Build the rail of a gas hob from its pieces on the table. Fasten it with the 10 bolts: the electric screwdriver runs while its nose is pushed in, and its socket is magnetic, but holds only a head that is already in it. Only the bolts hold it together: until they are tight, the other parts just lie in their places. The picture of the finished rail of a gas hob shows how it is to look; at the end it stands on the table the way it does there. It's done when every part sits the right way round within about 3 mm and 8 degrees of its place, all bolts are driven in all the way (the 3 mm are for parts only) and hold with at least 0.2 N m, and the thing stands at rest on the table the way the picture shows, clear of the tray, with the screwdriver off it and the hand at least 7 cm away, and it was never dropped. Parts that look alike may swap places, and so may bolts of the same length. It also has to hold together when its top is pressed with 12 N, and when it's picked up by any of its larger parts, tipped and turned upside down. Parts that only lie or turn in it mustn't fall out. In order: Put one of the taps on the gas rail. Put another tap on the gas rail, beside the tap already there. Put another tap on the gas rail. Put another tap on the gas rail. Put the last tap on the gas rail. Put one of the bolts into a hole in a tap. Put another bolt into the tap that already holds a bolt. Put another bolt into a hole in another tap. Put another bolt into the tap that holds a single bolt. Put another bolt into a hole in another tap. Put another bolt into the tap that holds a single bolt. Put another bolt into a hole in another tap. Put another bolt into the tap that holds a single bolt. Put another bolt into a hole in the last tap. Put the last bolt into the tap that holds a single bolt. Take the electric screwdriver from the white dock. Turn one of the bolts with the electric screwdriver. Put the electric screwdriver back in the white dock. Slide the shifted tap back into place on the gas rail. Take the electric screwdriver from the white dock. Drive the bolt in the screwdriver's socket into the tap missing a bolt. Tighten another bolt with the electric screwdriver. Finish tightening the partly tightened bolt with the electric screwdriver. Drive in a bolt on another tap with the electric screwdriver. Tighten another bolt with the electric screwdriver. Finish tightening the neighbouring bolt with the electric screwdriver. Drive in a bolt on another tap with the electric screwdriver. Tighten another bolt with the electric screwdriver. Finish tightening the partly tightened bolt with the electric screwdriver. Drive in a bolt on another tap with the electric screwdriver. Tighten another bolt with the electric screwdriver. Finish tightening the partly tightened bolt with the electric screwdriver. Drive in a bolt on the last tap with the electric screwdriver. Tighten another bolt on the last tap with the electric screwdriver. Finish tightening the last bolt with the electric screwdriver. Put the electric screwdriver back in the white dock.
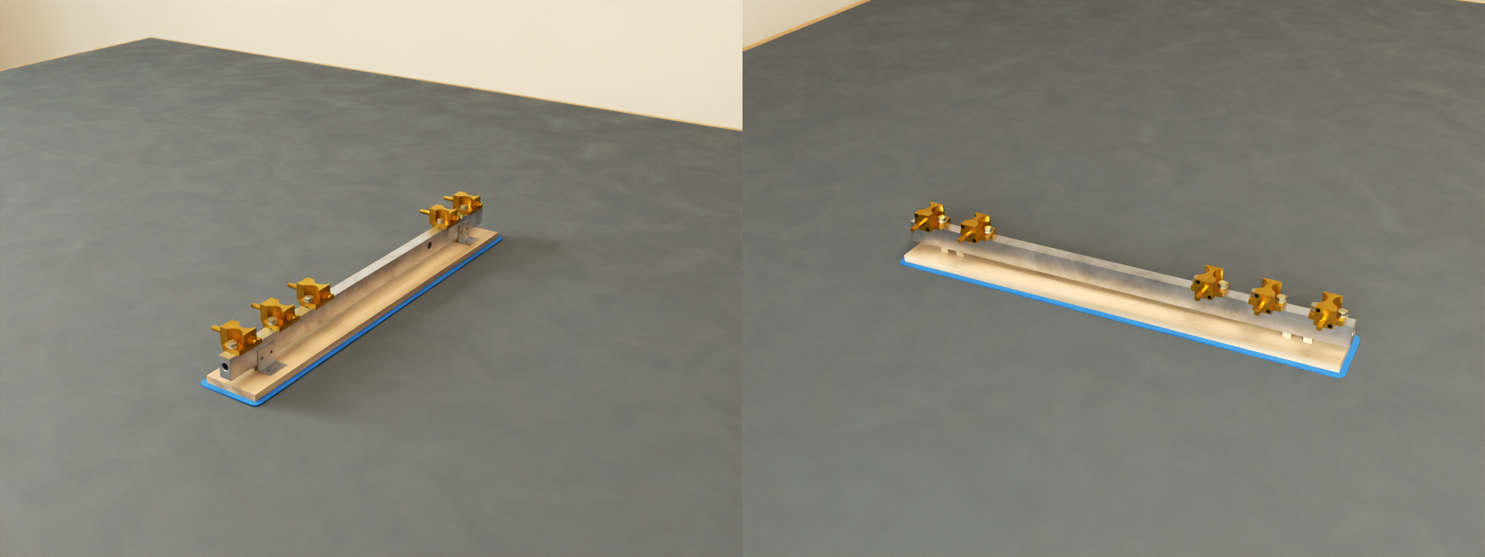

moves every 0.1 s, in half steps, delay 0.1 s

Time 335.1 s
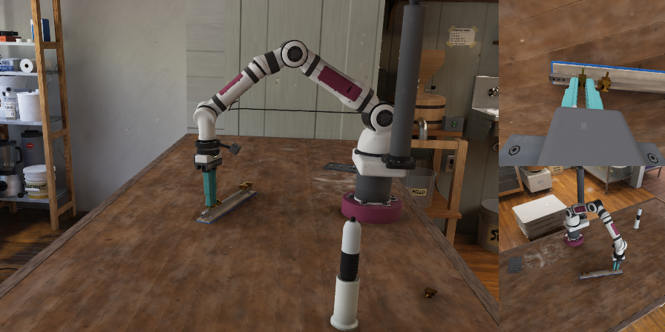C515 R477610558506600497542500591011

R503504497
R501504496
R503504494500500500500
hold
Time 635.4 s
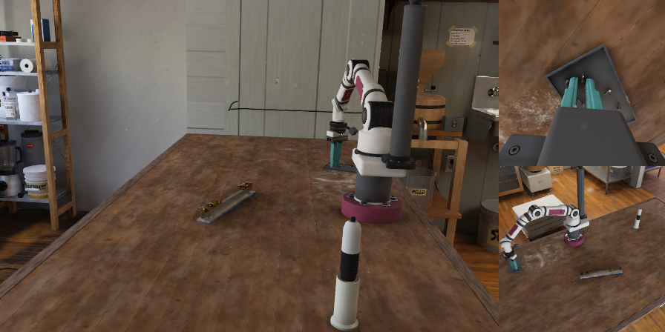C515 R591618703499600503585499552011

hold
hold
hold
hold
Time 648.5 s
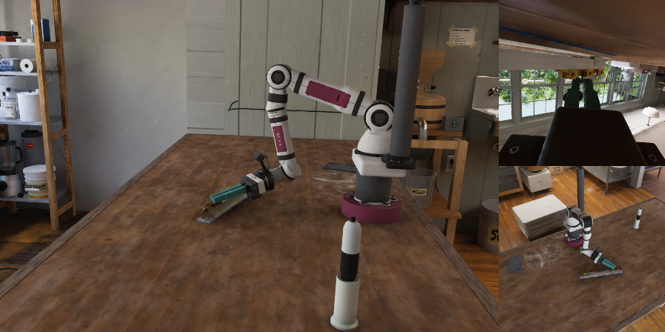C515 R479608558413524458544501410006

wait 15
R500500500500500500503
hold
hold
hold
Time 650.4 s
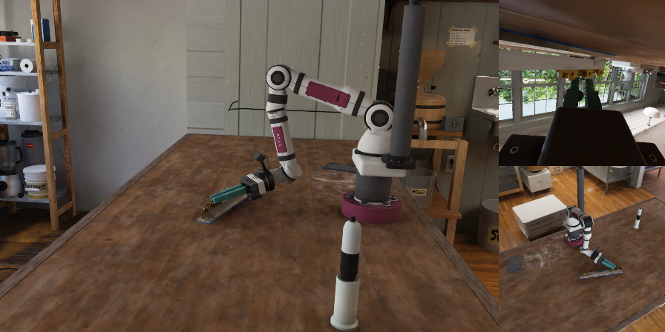C515 R479608558412523458543501410008

hold
hold
hold
hold
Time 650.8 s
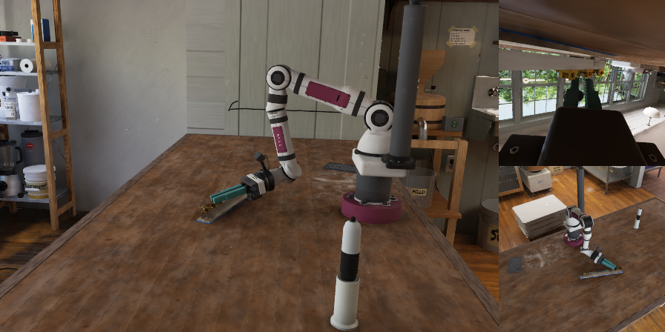C515 R479608558412524458543501410008

hold
hold
hold
hold
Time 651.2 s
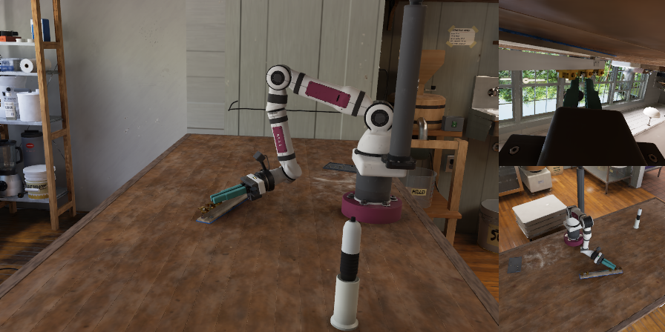C515 R479608558412524458543501410008

hold
hold
hold
R499500501500500500540
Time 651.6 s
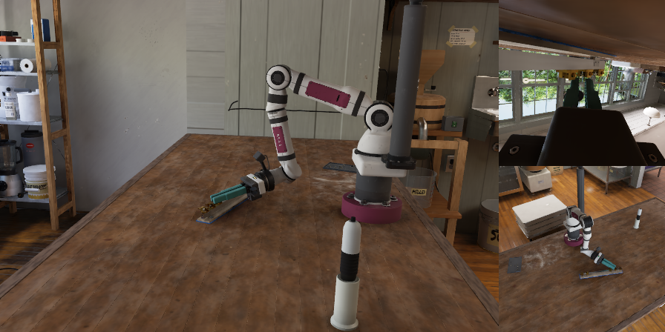C515 R479608558412524458543501410008

R499496501
R500492500
R500490500
R499488501
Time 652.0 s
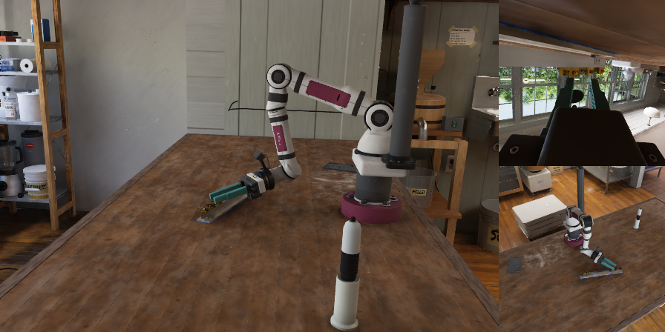C515 R479607558412524458543501410038

hold
R500496500
hold
hold
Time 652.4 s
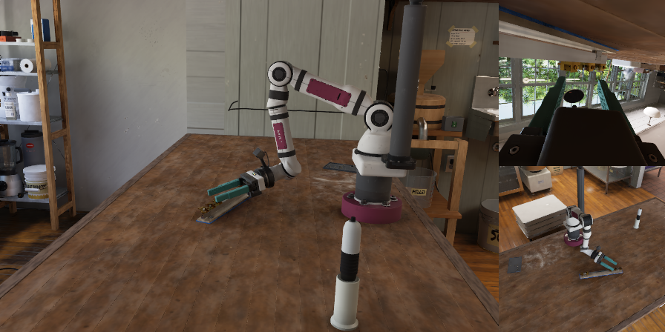C515 R479605558412524458543501410048

hold
hold
hold
hold
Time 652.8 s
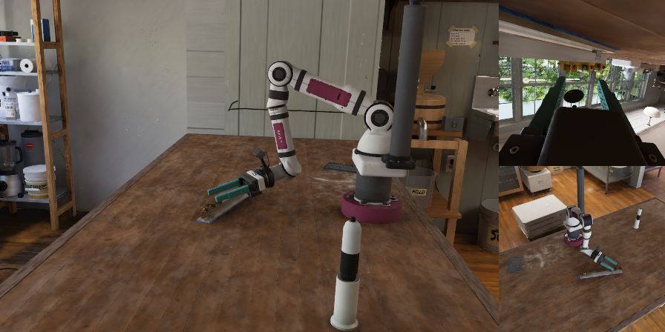C515 R479605558412523458543501410048

hold
hold
hold
hold
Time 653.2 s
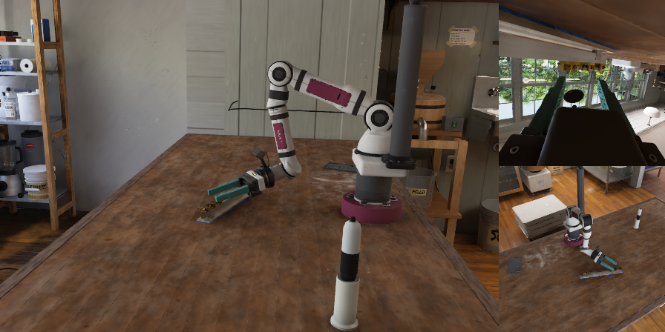C515 R479605558412523458543501410048

hold
hold
hold
hold
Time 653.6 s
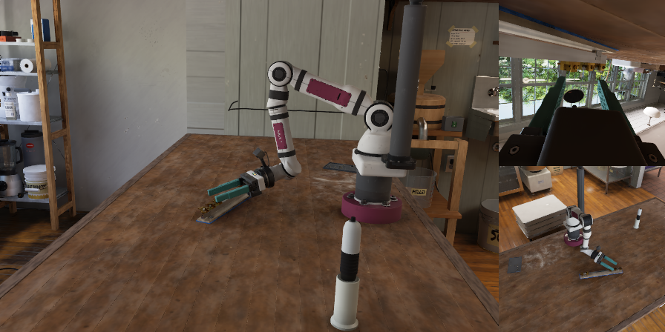C515 R479605558412523458543501410048

hold
hold
hold
hold
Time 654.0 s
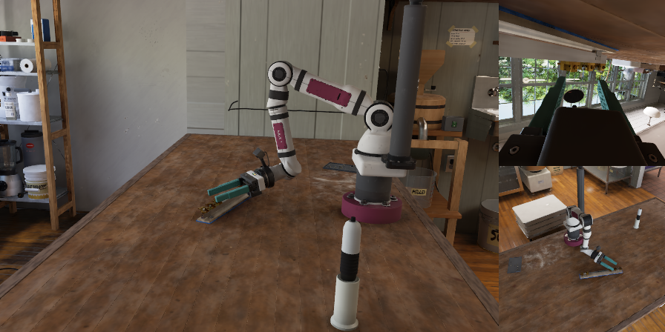C515 R479605558412523458543501410048

hold
hold
hold
hold
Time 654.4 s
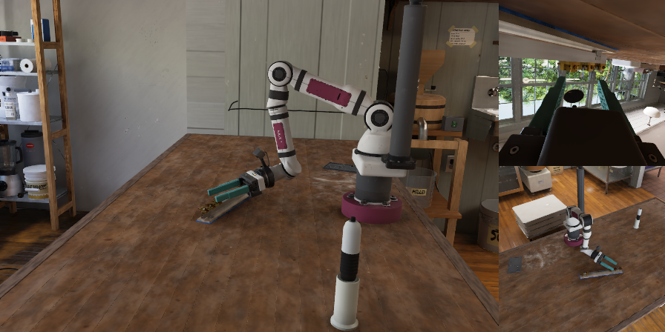C515 R479605558412523458543501410048

hold
hold
hold
hold
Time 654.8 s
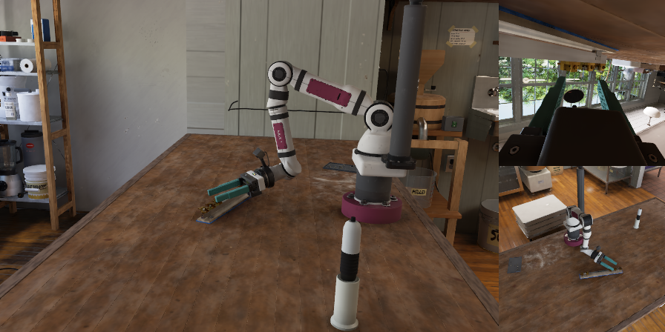C515 R479605558412523458543501410048

hold
hold
hold
hold
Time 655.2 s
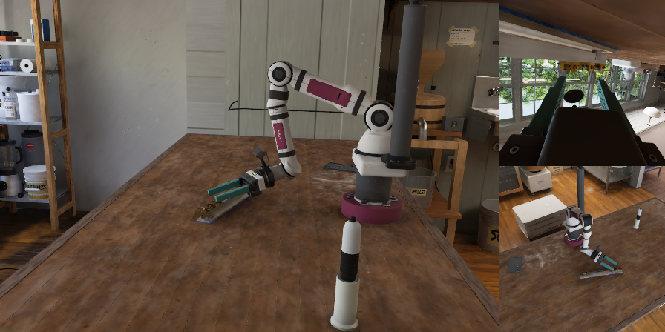C515 R479605558412523458543501410048

hold
hold
hold
hold
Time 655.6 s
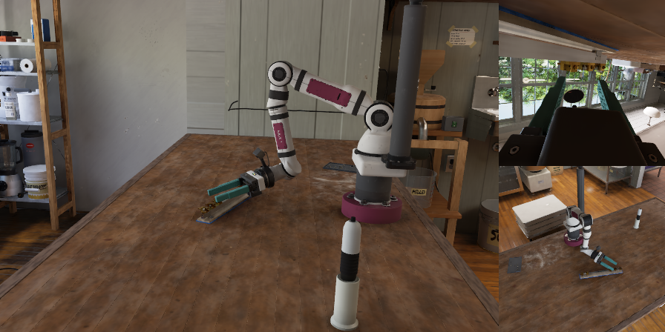C515 R479605558412523458543501410048

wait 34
R500500500500500500468
R507494510500500497500
R519486524503500494500
R534482548507500487500
R549484570511500480500
R556490588512500473500
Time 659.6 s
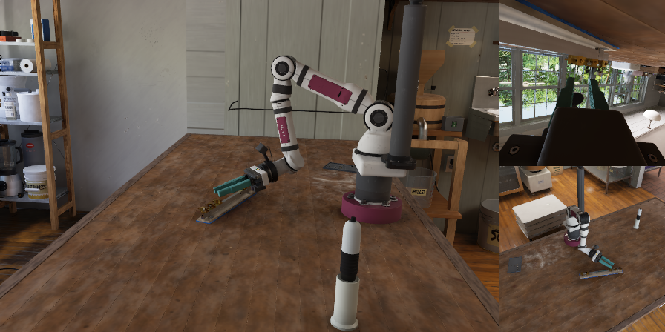C515 R483603563413529459543501410016

R556496597514500469500
R559500603517502466500
R562502603518504464500
R565504603518510462500
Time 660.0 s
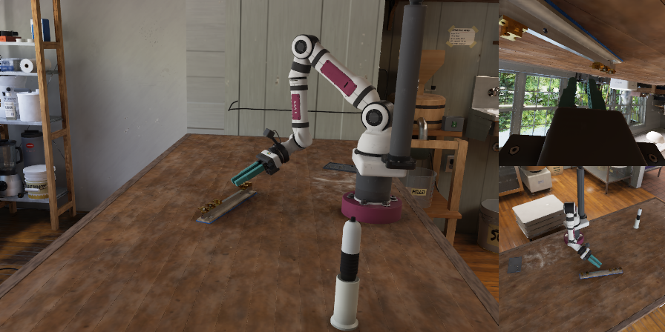C515 R495601582421549462544501410016

R568506602517520460500
R570506602515530459500
R570506602514536457500
R569508601511542457500
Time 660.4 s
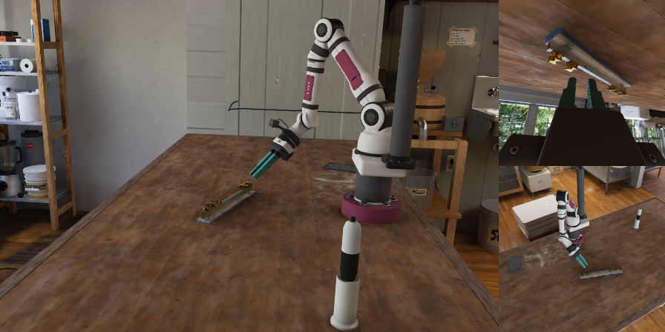C515 R510602603434572477532500405016

R566508595509546459500
R559506586505544463500
R550504574504540470500
R542504563503536475500
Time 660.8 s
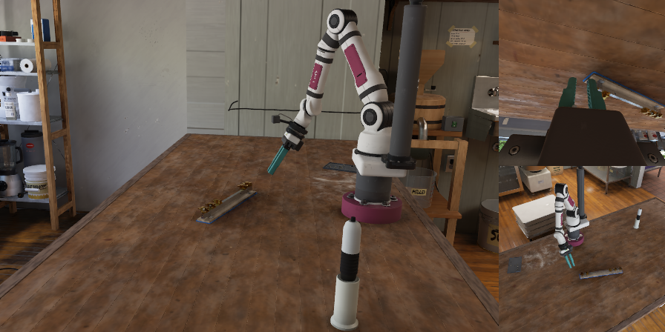C515 R523603622453588497503499400016

R536504555501532479500
R532502551500530483500
R530502546498528484500
R533504546498530484500
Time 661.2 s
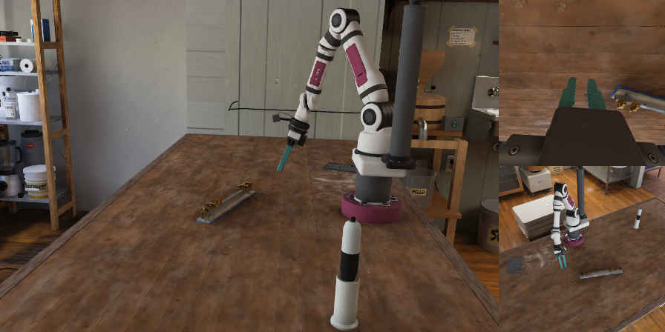C515 R531604633467594506480499402016

R536506549496532484500
R543506556494538483500
R555506570491546480500
R565508583490554482500
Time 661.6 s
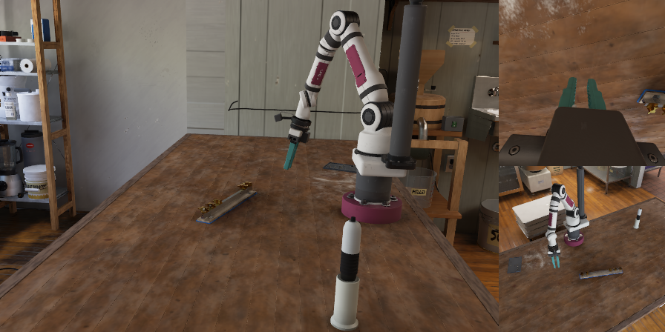C515 R539605643480598508458499409016

R572508590490558482500
R573510588490558485500
R573510585490556487500
R574510581493554490500
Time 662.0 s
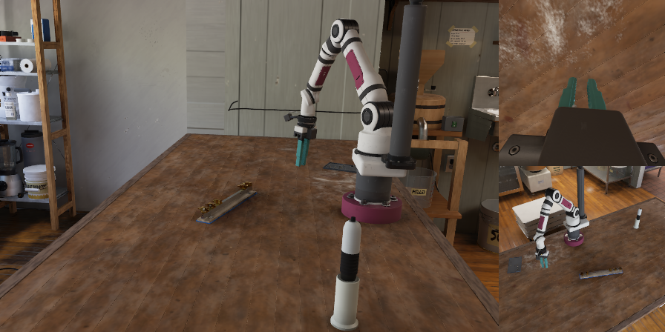C515 R553606661494600504426498433016

R577510581496554493500
R580512581499552496500
R584514580500550497500
R584512577500546497500
